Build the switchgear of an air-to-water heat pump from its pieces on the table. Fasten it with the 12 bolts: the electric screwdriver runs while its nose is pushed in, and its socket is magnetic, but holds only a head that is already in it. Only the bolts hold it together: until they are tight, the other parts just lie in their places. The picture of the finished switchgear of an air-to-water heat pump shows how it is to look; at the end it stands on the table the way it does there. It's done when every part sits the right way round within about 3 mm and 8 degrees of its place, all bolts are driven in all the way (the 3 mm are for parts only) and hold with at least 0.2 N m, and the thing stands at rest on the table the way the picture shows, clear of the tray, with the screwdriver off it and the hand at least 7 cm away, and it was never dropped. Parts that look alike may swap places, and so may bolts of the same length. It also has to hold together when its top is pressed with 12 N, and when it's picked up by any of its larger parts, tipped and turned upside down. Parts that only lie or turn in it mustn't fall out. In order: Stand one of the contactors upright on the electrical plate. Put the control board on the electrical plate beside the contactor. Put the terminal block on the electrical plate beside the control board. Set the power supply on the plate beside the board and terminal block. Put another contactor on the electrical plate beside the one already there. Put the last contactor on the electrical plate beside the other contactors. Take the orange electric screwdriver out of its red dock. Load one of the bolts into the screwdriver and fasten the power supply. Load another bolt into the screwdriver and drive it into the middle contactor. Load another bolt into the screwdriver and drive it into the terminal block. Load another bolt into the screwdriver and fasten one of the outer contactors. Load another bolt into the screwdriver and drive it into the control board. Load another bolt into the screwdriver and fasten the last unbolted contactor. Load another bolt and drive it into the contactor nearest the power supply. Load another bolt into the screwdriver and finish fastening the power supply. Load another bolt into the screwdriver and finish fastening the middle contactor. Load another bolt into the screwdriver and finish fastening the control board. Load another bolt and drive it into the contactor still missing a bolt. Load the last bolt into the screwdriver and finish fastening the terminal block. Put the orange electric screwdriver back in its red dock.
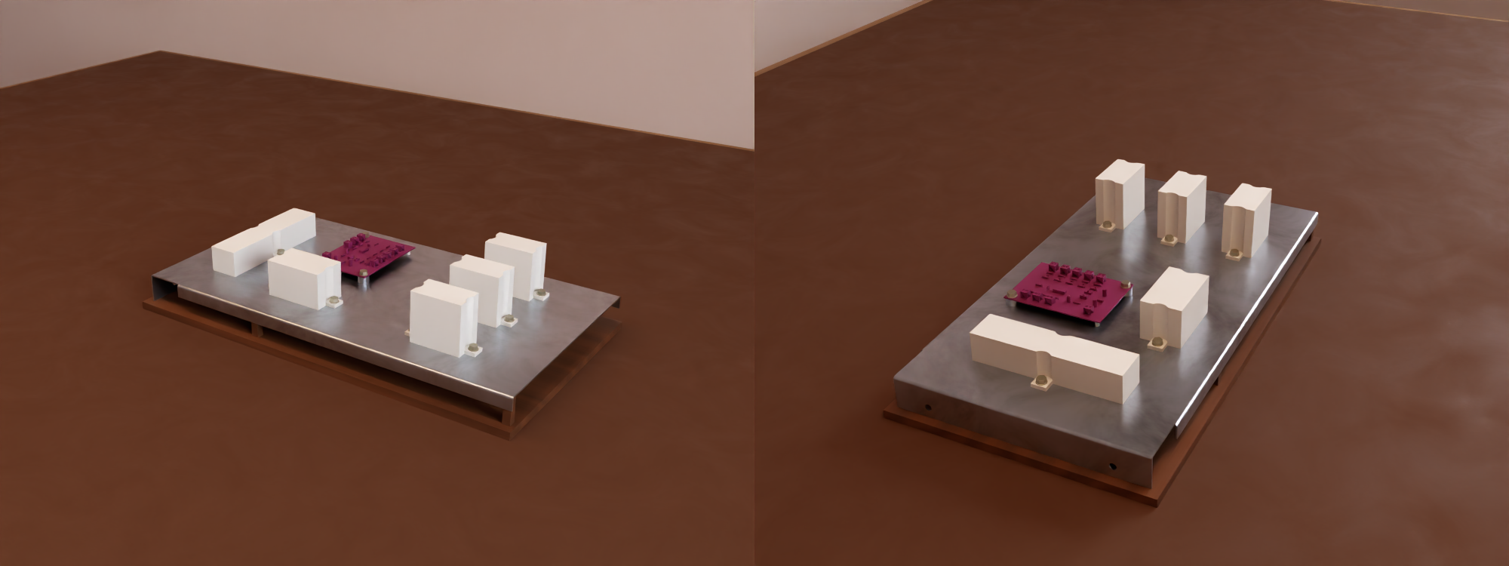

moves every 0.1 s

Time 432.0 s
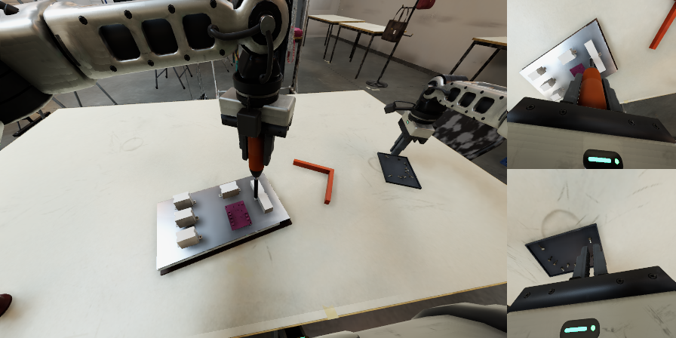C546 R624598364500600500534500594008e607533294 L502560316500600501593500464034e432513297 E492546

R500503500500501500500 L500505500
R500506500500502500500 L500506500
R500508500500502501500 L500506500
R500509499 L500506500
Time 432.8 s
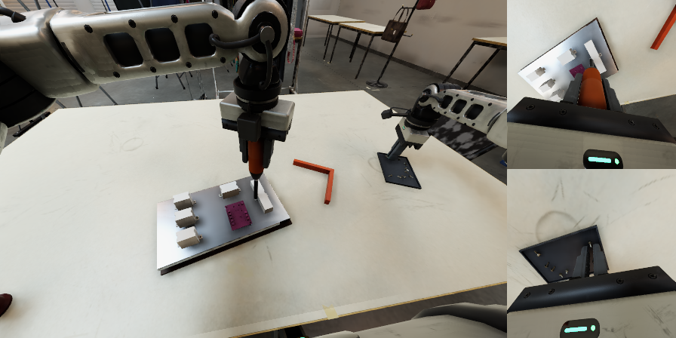C546 R624603364500600500537501593008e606536296 L502562316500600501593500465034e432514297 E492546

R499503500
R500502500 L500505500
R500502500500500500500
L500505500
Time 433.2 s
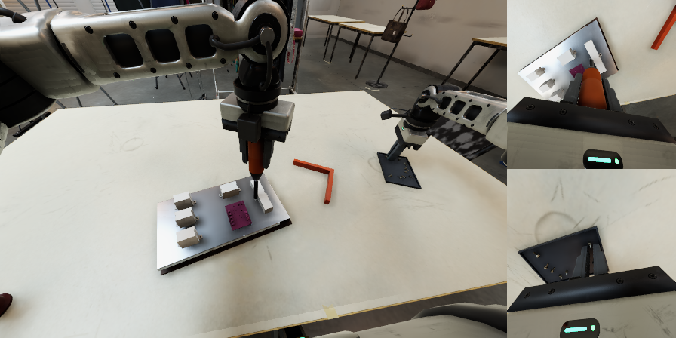C546 R624603364500600500537500593008e606536296 L502563316500600501593500465034e432514297 E492546

L500505500
R500502500500500500492
L500505500
hold
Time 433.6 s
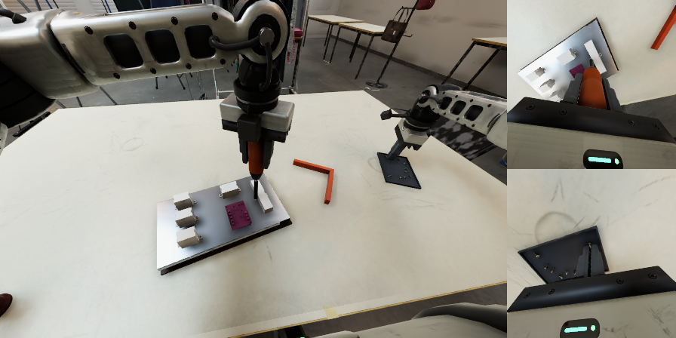C546 R624603364500600500537500593002e606536295 L502563316500600501593500465034e432514297 E492546

L500505500
hold
L500505500
hold
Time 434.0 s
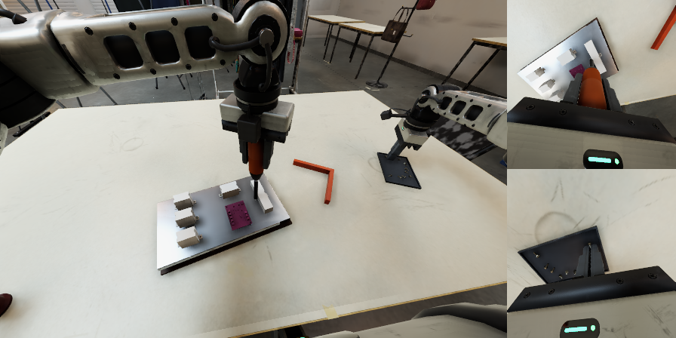C546 R624603364500600500537500593002e606536295 L502563316500600501593500465034e432514297 E492546

L500505500
hold
hold
hold
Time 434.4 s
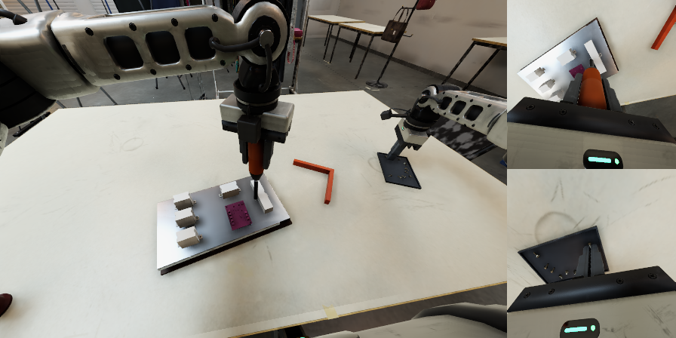C546 R624603364500600500537500593002e606536295 L502563316500600501593500465034e432514297 E492546

hold
hold
hold
hold
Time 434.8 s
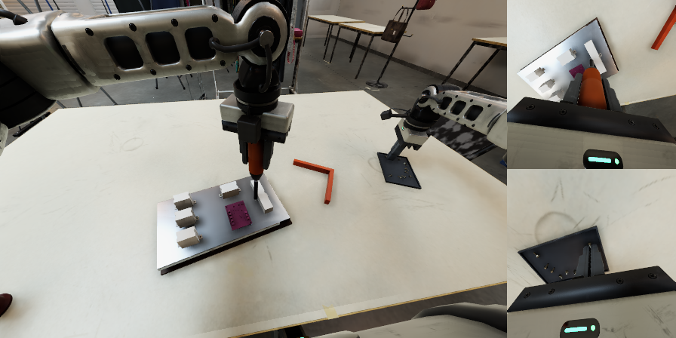C546 R624603364500600500537500593002e606536295 L502563316500600501593500465034e432514297 E492546

hold
hold
hold
L500504500499500500500
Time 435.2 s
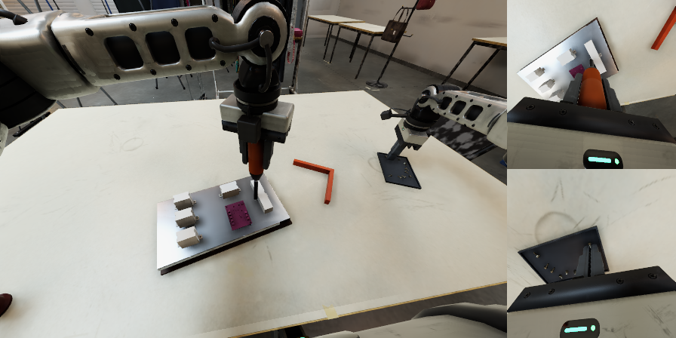C546 R624603364500600500537500593002e606536295 L502563316500600501594500465034e432514297 E492546

hold
hold
hold
hold
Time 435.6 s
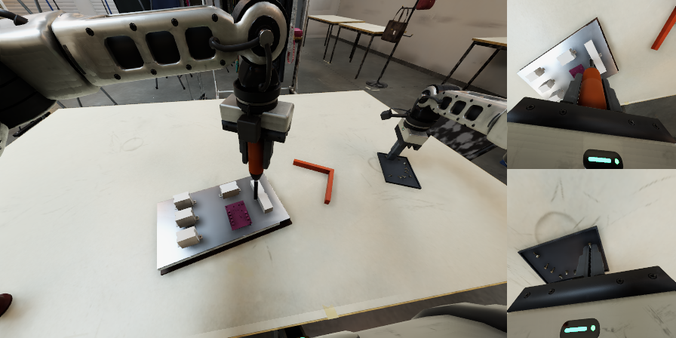C546 R624603364500600500537500593002e606536295 L502563316500600501594500465034e432514297 E492546

hold
hold
hold
hold
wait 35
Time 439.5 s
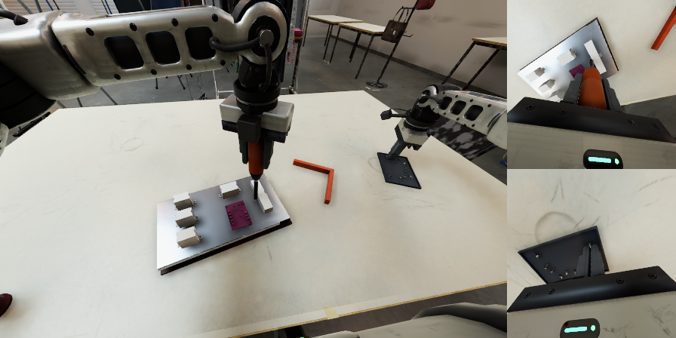C546 R624603364500600500537500593002e606536295 L502563316500600501594500465034e432514297 E492546

R500501500 L500499500
R500497500 L499478500
R500491500 L499461499
R498482498500500501500e503488498 L500464497
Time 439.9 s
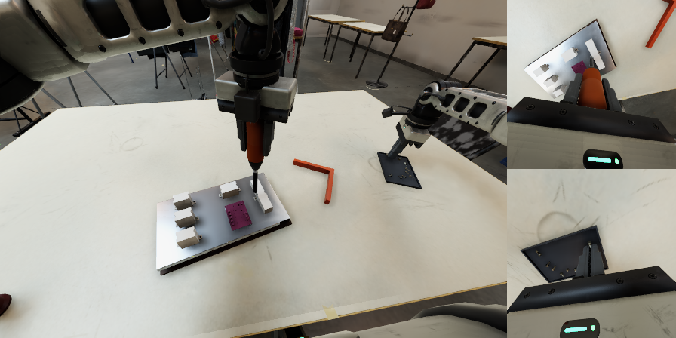C546 R623601364500600500537500593002e607535295 L501553316500600500594500465034e432510296 E492546

R494478495499499503500 L503478494e505487496
R483480489497496506500e510489490 L507479489
R473483482496493510500 L511472482
R463485475495491515500 L515465475e513474489
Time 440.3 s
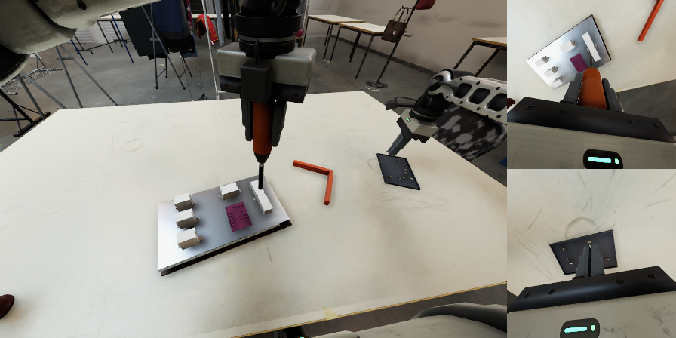C546 R615593358489599496530507595002e611531290 L505543309500600500594500465034e435504295 E492546

R457491470494490518500e514500482 L517467470e516471485
R455493469494489519500 L519467471
R453491469495490519500 L519471474500499500500
R452493468496490520500 L518483482
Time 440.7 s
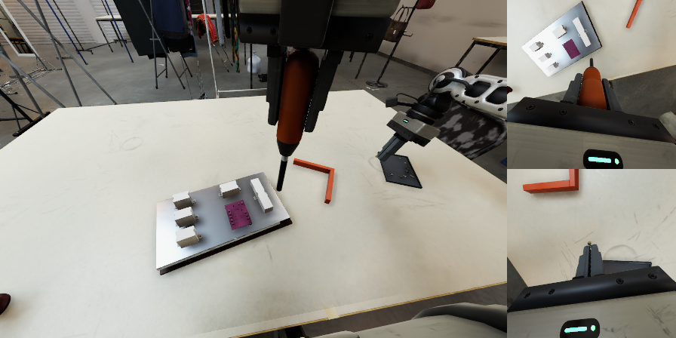C546 R595588345464592485511520597002e617530282 L513528298500600501594500466034e443492289 E492546

R452492469497490520500 L516493492
R452491469497490520500 L513501499
R452490470497491521500 L510504502
R452490470498492521500 L505503502
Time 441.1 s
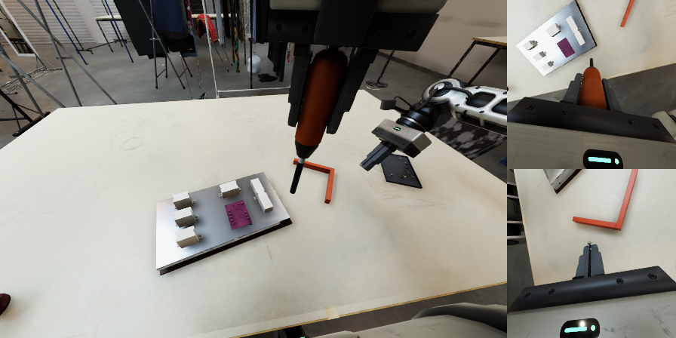C546 R574584331441577475490524597002e621532276 L518529297500600500594500466034e449491289 E492546

R453491470499492521500 L502500502
R453491470500492522500 L500499501
R454491471500493522500
R454489471501494522500e502501494
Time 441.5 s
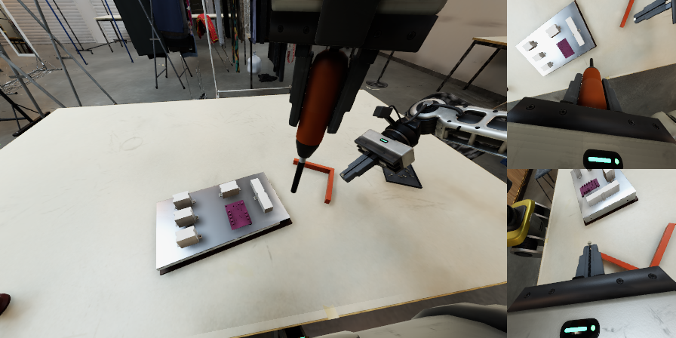C546 R554580318424556467472518594002e623534272 L518529297500600500594500466034e449491289 E492546

R454488470501495522500
R455489469501495522500
R457490470502496521500
R460490474502497518500
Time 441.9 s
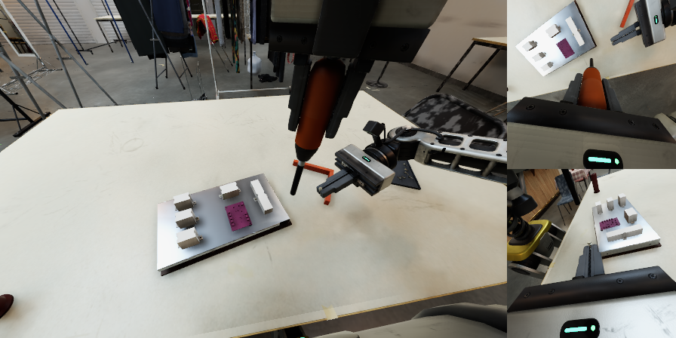C546 R535576305413531462462505592002e623537270 L518530297500600500594500466034e449492289 E492546

R463491478501498514500
R468493483500499509500
R473493487500500505500e497501508
R479494491
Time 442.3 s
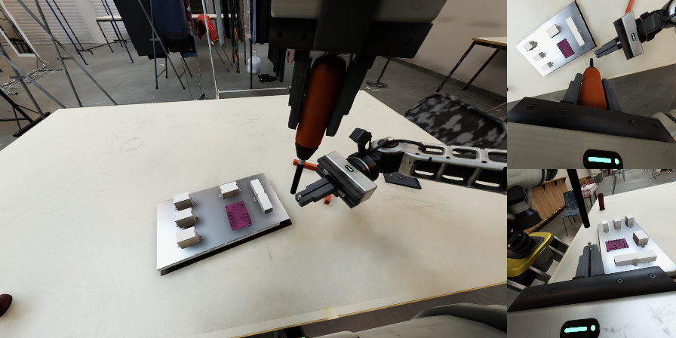C546 R521572298410521461460500592002e622538273 L518529297500600500594500466034e449491289 E492546

R485495494
R491497496
R496499498
hold
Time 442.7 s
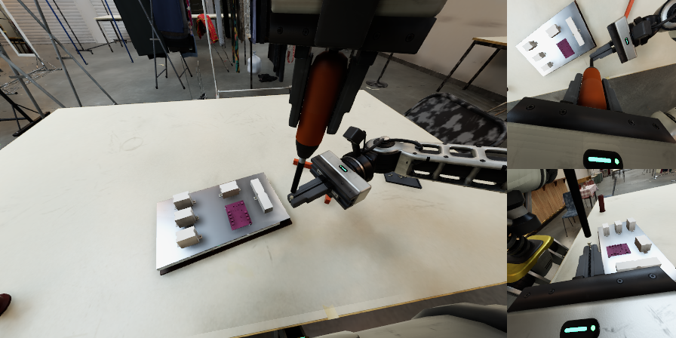C546 R518571297410520461460500592002e621538275 L518529297500600500594500466034e449491289 E492546

hold
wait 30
R501496501
R502492503
R502492502
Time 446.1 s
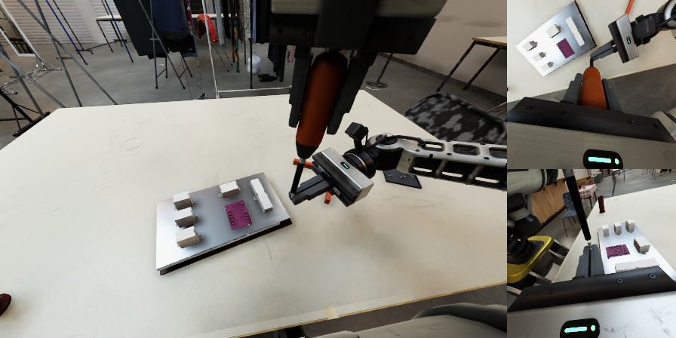C546 R519569298410521461460500592002e621537275 L518529297500600500594500466034e449491289 E492546

R501494501
R499496500
R499498499
R498499499
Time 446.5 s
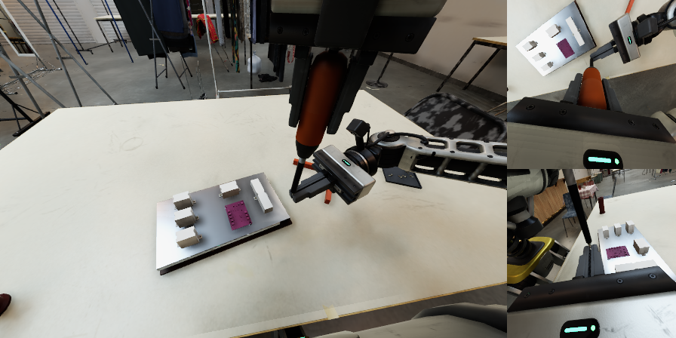C546 R519567298410521461460500592002e621537274 L518529297500600500594500466034e449491289 E492546

R498499499
hold
R499499499 L500500500500499500500
L501500500500490500500
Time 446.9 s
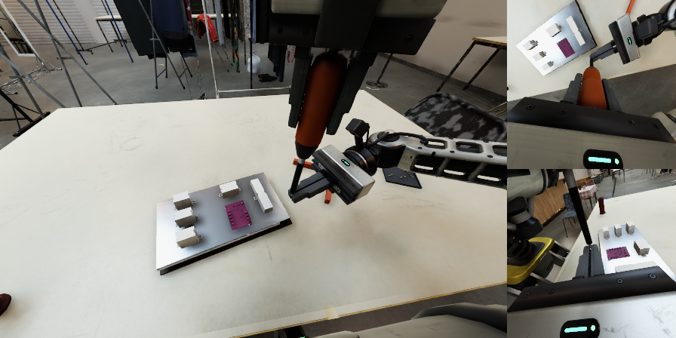C546 R518567297410521461460500592002e621537275 L518529297499600500595501468034e449491289 E492546

R501500501 L501499500500477500500
L501499500501470499500e498491493
R501500501 L500499500501469499500
R501499500 L500498500500469499500
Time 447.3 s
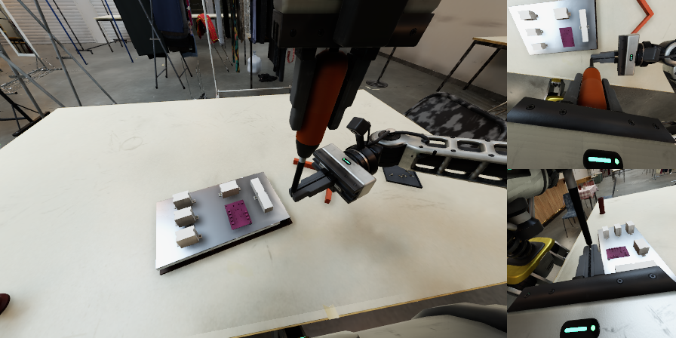C546 R518567298410521461460500592001e621537274 L519529297500600501599500511034e449488287 E492546

R502499501 L500498500500468500500
L500499500500468500500
R500500500 L500499500500469500500e501490492
L500499500499469501500
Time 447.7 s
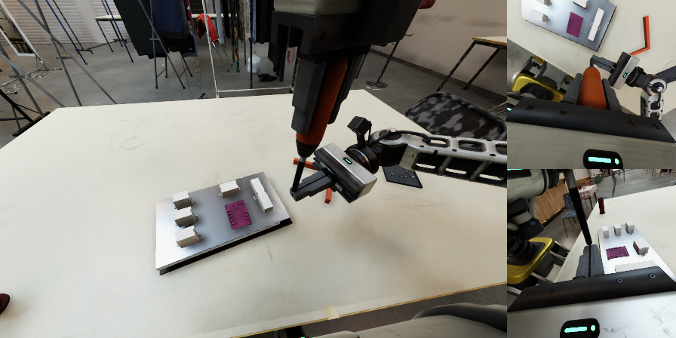C546 R519566298410520461460500592001e622537274 L519528297500600500583499556034e448484284 E492546

R499500499 L500499500499469501500
L500499500500469500500
L500499500500468500500
L500499500500468500500e501489491
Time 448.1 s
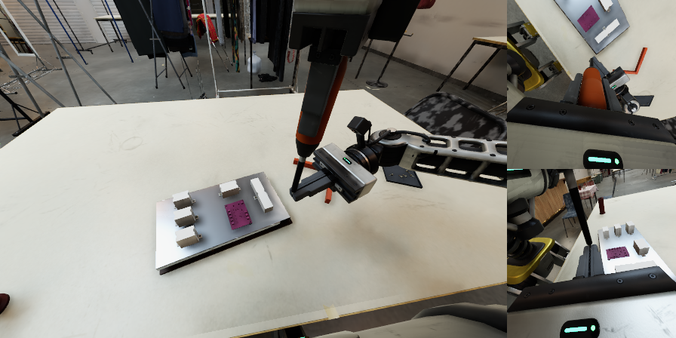C546 R518566298410521461460500592001e621537274 L519529298500600500547500588034e449481281 E492546

R501499500 L500500500500470500500
L500499500501480500500
L500500500501492500500
hold
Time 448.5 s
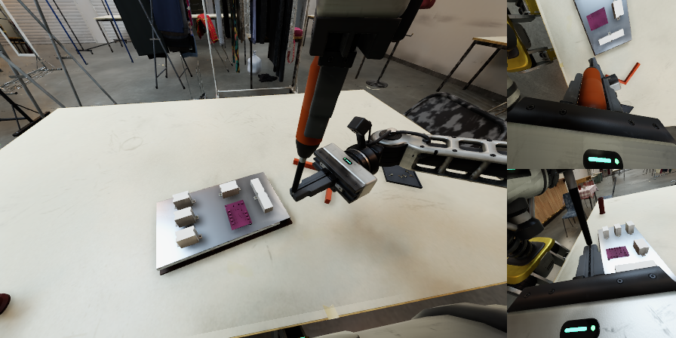C546 R519566298410521461460500592001e622537274 L519529297500600500525499597034e449478279 E492546

hold
hold
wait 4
R500500500
R499501500500500500514
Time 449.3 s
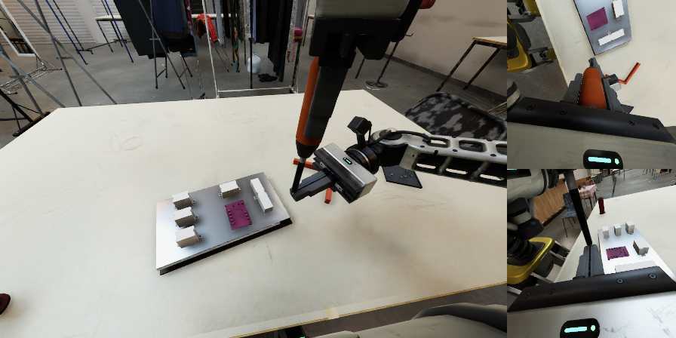C546 R519566298410521461460500592001e622537274 L519529298500600500525499597034e449478279 E492546

R499501500500500500507
hold
L500498500
hold
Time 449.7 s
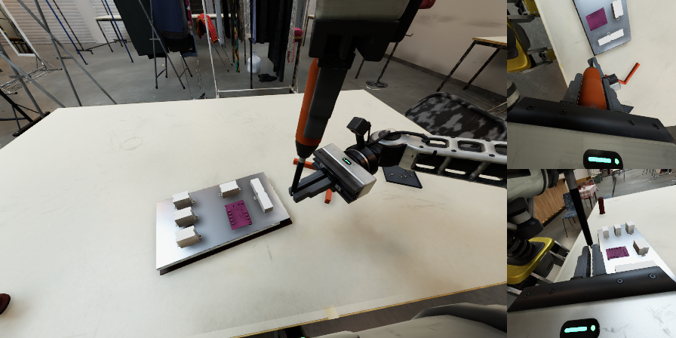C546 R518567298410521461460500592005e621537274 L519529298500600501525499597034e449478279 E492546

hold
R500501500
R500502500
R500505500
R500507499
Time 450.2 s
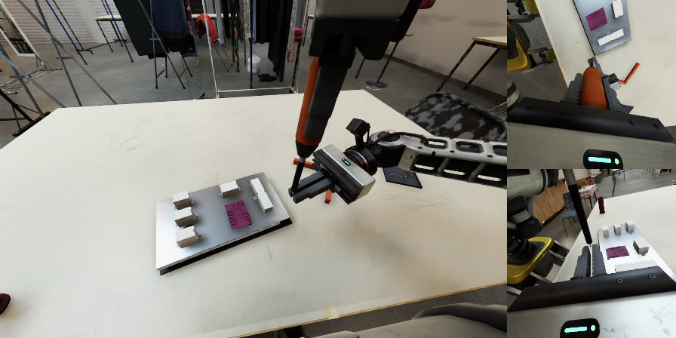C546 R518568298410521461460500592005e621537275 L519529298500600501525499597034e449478279 E492546

R500508499
R500508500
R500506500
hold
